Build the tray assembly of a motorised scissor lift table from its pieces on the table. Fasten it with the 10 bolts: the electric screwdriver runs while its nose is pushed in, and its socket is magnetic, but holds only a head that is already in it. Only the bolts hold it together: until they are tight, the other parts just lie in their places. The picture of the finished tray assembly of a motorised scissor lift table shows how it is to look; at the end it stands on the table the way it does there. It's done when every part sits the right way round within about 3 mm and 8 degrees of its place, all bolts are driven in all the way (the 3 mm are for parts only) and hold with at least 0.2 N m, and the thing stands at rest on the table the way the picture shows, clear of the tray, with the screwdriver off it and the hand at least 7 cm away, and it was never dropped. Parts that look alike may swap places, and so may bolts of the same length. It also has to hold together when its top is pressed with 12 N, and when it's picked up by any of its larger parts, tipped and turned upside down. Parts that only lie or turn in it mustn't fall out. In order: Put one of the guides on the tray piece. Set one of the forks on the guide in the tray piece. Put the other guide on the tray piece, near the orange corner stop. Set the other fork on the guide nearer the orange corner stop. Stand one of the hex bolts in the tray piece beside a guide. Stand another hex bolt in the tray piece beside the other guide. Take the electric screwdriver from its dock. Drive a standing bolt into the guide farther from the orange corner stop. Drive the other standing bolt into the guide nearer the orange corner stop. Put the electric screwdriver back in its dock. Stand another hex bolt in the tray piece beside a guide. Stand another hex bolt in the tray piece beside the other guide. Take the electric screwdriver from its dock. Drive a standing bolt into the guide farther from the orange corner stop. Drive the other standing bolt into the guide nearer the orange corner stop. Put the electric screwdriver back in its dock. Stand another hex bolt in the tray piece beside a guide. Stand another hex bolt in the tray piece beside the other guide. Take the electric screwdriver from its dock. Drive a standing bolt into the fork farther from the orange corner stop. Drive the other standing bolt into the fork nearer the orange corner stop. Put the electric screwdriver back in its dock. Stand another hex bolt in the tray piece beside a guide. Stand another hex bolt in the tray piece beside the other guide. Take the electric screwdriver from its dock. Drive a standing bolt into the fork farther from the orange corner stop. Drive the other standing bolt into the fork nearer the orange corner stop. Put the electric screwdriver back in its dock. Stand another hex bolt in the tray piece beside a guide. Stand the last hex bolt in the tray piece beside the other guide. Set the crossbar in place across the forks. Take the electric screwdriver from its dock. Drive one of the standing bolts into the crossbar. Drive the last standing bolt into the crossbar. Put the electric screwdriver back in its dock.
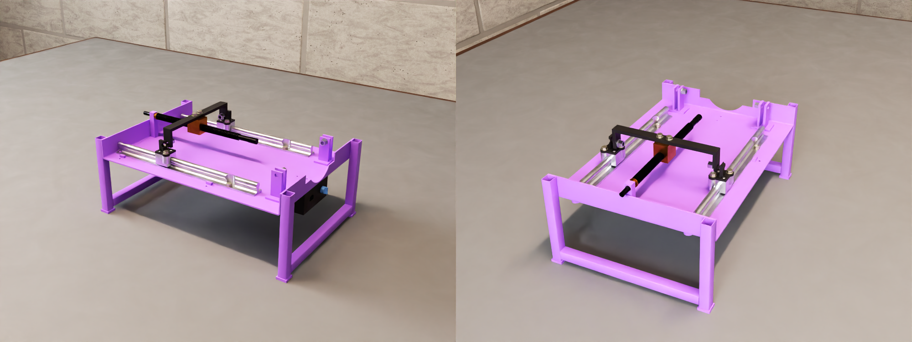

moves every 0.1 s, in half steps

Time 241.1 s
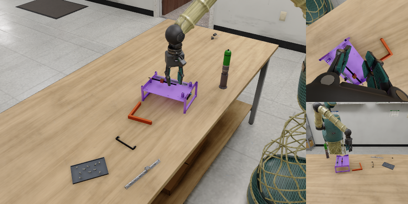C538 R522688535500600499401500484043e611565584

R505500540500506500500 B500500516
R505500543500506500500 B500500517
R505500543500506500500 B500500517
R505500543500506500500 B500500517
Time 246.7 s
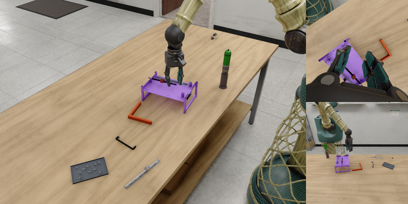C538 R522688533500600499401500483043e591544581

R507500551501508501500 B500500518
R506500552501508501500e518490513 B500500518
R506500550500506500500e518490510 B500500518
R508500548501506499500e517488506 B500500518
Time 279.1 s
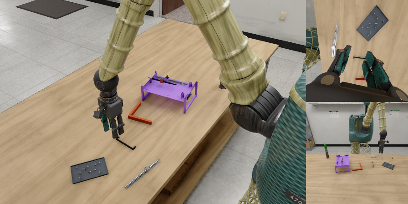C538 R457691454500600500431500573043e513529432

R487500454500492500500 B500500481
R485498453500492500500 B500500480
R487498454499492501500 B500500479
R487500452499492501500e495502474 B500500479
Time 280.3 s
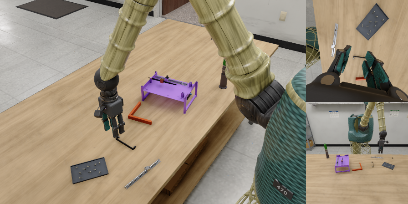C538 R458691455500600500431500573043e517530436

R484500443499490501500 B500500476
R483500442500490500500 B500500476
R480498442500490500500 B500500476
R480498442500490500500 B500500475
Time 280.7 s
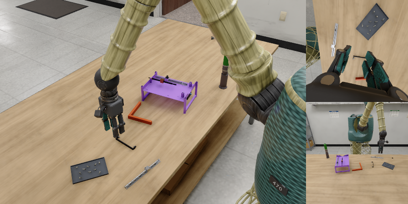C538 R458691455500600501431499573043e518531437

R483500442499492501500 B500500475
R481500440499492501500e494504467 B500500475
R480498439500490500500 B500500475
R480498439499490499500 B500500475
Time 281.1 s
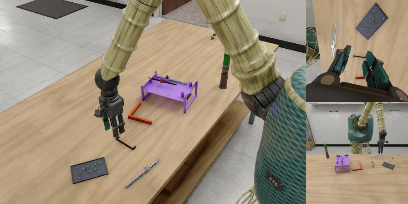C538 R458691455500600501432499573043e520532437

R480500439497490500500 B500500475
R481500440499490501500 B500500475
R481500440500490500500 B500500475
R481498440500490500500 B500500476
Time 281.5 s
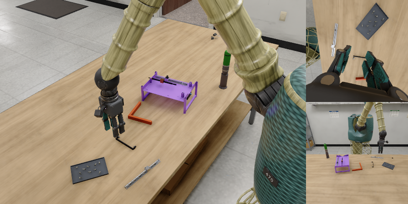C538 R458691455500600500432500573043e522533438

R480498439499490501500 B500500476
R481500440499490501500e494506465 B500500475
R481500443500490500500 B500500476
R481500440500490500500 B500500476
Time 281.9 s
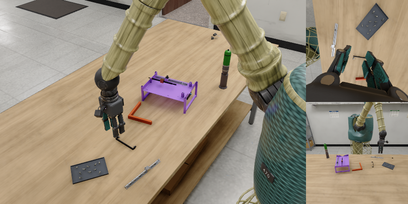C538 R458691455500600500432499573043e524534438

R481498440500490500500 B500500477
R481498443499490501500 B500500477
R481500443499490501500 B500500477
R483500444500492500500 B500500477
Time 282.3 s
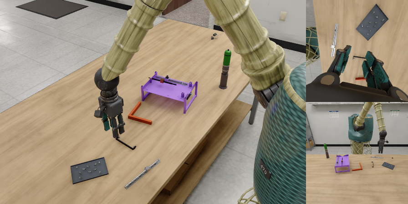C538 R458691454499600500431499573043e526536439

R481500443499492499500 B500500477
R483500444499490499500 B500500478
R484500446500490500500 B500500479
R484498446499492501500 B500500479
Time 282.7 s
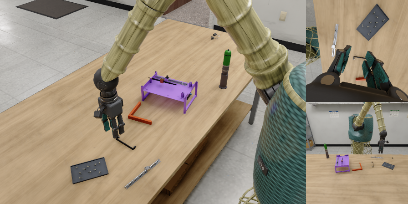C538 R457691454500600500431500572043e527537439

R483498447499492501500 B500500479
R484500449500492500500 B500500480
R484500452500492500500e496506467 B500500481
R484500449499492501500 B500500481
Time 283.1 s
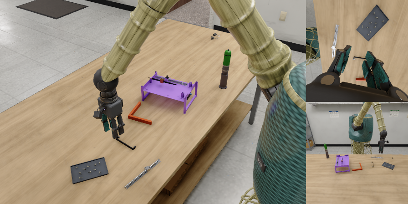C538 R457691453500600500431500572043e529538439

R485500453500492500500 B500500481
R485500456500492500500 B500500482
R485500456500492500500 B500500483
R487498454500492500500 B500500484
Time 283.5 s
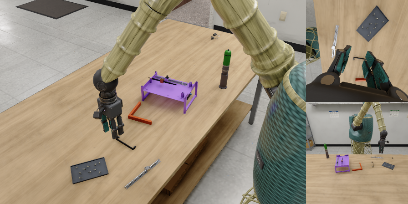C538 R457691453500600500431500572043e531540439

R488498456499492501500 B500500484
R487500460499494501500 B500500485
R488500464500494500500 B500500486
R488500462500494500500e496506476 B500500486
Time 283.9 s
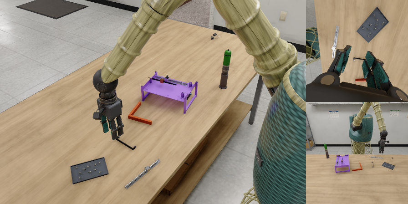C538 R457691452500600500430500572043e532541439

R489498463500494500500 B500500487
R491498467500494500500 B500500488
R489500469 B500500488
R491500470500496500500 B500500489
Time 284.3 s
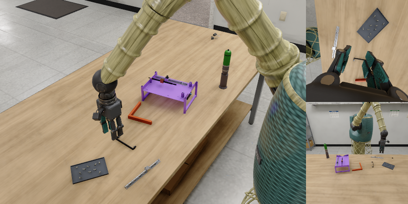C538 R456691451500600500430499572043e533542438

R492500472500494500500 B500500490
R493500473499494501500 B500500491
R493500476 B500500492
R493500479500496500500 B500500493
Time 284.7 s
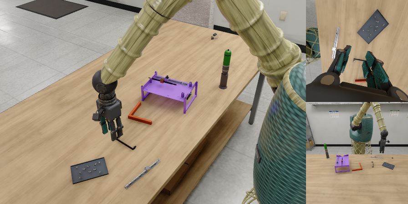C538 R456691450499600500430499571043e534542438

R493500479 B500500493
R493500481500498500500 B500500494
R495500483500498500500 B500500495
R496500484500498500500e497502489 B500500496
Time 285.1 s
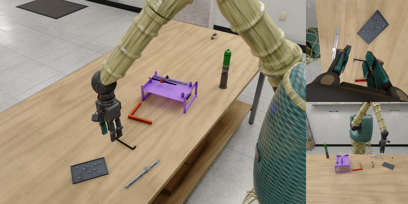C538 R456691449499600500429499571043e534543437

R496500487500498500500 B500500497
R497500489 B500500498
R499500493500498500500 B500500498
R499498496
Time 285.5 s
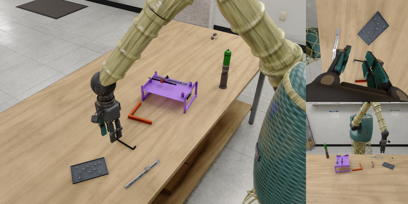C538 R456691448500600500429499571043e534544437

R499498496
R499500493
hold
hold
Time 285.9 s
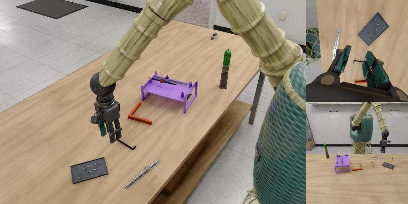C538 R455691447499600500429499570043e534544436

hold
hold
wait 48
R501500499
R504506499
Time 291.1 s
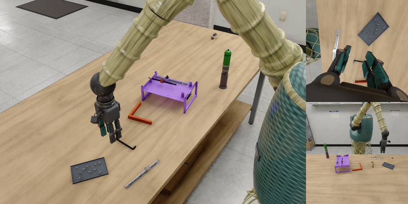C538 R455691447499600500429499570043e534544436

R507512496500500500503
R513520493500500500503
R517528489500500500496
R523536483
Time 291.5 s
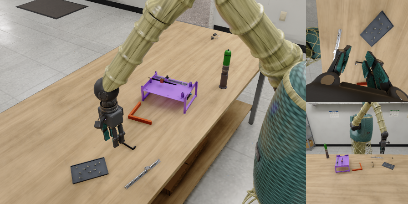C538 R458696446500600500429500570043e533545436

R530544479500502500495
R539556480
R543566481
R541568482
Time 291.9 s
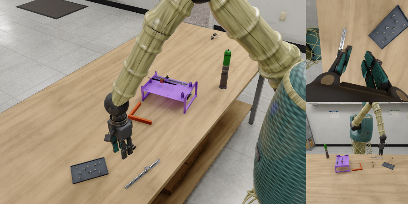C538 R467710441500600500430500571038e529549434

R543568481500502500496
R546566478
R543562478
R537554481
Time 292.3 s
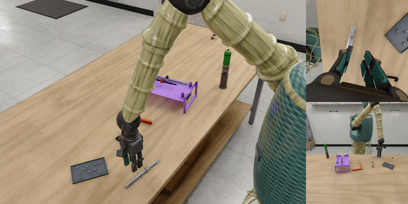C538 R475723437500600501430499572034e523555432

R531546481500502500500
R527538485
R521528491499500501503
R514518495499500501503
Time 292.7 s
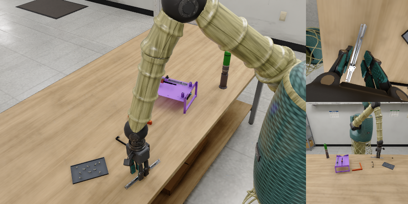C538 R482732433499600500431499572038e519560431

R507512499500500500497
hold
hold
hold
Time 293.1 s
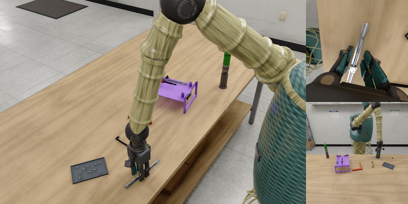C538 R482733433499600500431499572032e519561431

hold
hold
hold
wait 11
R500500500500500500468
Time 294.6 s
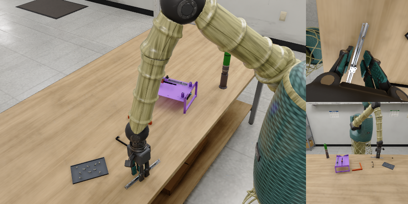C538 R482733433499600500431499572032e519561431

hold
hold
hold
hold
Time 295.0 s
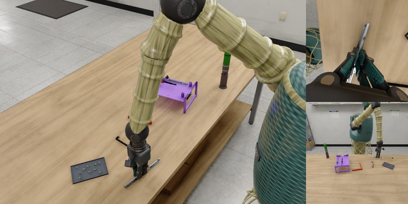C538 R482733433499600500431499572005e519561431

hold
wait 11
R500498500
R499494499
R500488500
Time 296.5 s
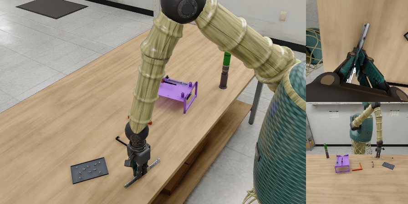C538 R482733433499600500431499572005e519561431

R501480501
R500470506500496500500e518478499
R498462516500490500500
R498458527499486499500
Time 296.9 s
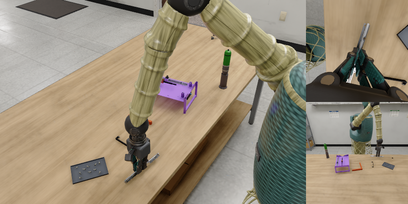C538 R482727435499600500428499569005e523556432

R498450541499482499500
R498446552500474500500
R496444562500468500500
R493446573501464499500
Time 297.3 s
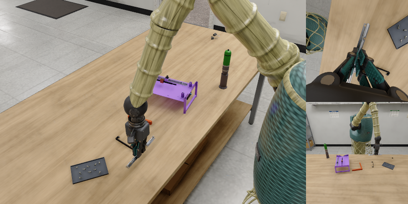C538 R481714448499600499414500551005e530547444

R494452586501462499500
R497454592500460500500e534474581
R501458591500458500500
R505460589503458500500
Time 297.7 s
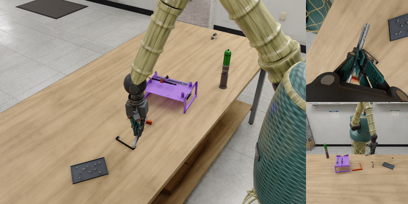C538 R481704469500600499402500522005e538541463

R508466592503458500500
R514468595501458499500
R519472598500458500500
R524474599500458500500
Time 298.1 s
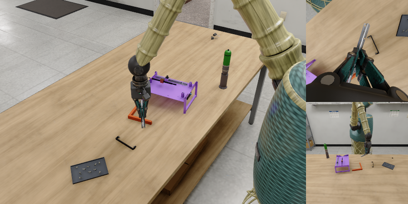C538 R485697490500600499401500489005e548538485

R525476598501460499500
R529480597503458500500
R536482593503458500500e562502579
R539484590501458499500
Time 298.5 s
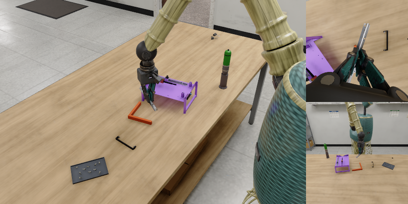C538 R493693511500600500409500458005e562539505

R538488591500458500500e565512579
R538494591500458500500
R539500590501458499500
R539504587501460499500
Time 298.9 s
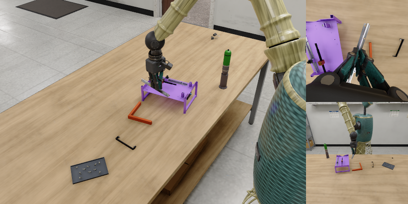C538 R502692532501600499428500431005e578543524

R537512579503462500500
R534522570503466500500
R527528557501474499500
R519530546500478500500
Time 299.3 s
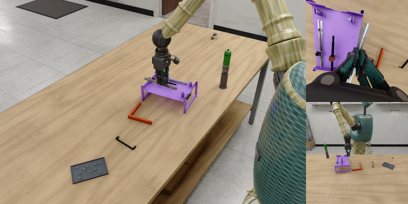C538 R509698546501600500446500416005e589550537

R512530536500484500500
R509526524501490501500
R507522510503494500500
R504514501
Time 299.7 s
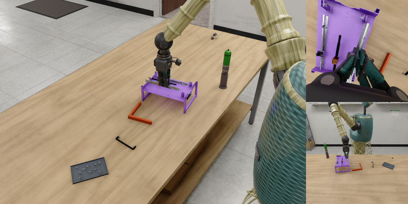C538 R511704551501600500453501412005e590555542

R501508499
R501504499
hold
hold
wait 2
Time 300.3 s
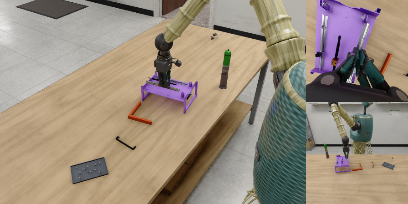C538 R511704551501600501453501412005e589556542

hold
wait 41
R500502500499500501500
R500506500
R500510500496498501500
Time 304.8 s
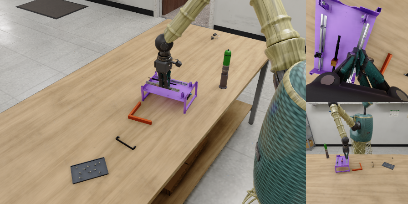C538 R511705551500600500453500412005e589556543

R500516500496498501500
R499518501496500504500
R499520501496500504500
R500518500494500503500
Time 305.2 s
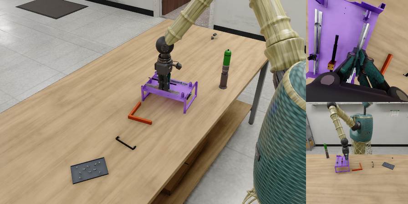C538 R511710552498600496453495412005e590561547

R500518500494500503500
R499514501
R499508501499500501500
R500502500
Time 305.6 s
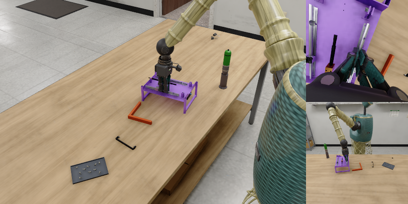C538 R511713552497600493453492412005e591565551

R500500500
hold
hold
R500498497
hold
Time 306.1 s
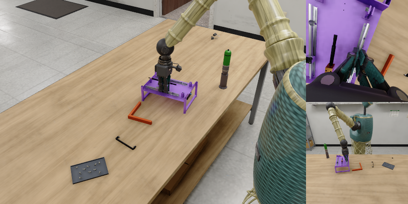C538 R511713552497600493453492412005e591565551

hold
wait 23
R497502500
R497504500
R497504500
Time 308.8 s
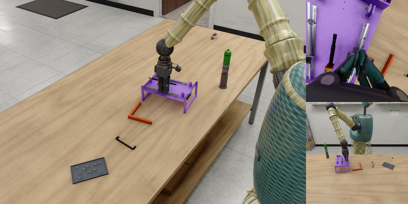C538 R510714552497600493453492412005e591565551

R500504500
R500506500
R500508500
hold
R500498500
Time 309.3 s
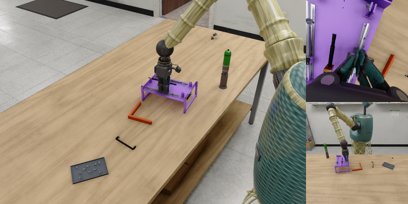C538 R510715553497600493453492412005e590566551

hold
hold
hold
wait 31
R500500500500500500520
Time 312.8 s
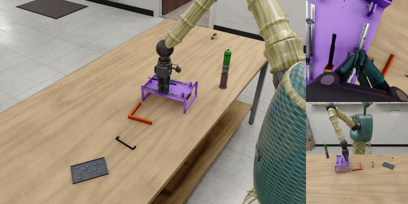C538 R510715553497600493453492412005e590566551

R500500500500498500500
hold
hold
hold
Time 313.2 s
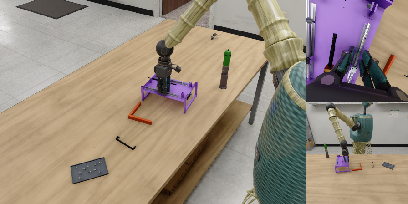C538 R510715553497600493454492412026e590566552

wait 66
R500498497
R500494497
R501488499
R501480499
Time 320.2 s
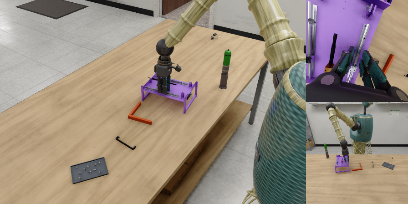C538 R510713553497600493454492412026e591566551

R500472497
R497466494
R496462487500500500504
R491458479
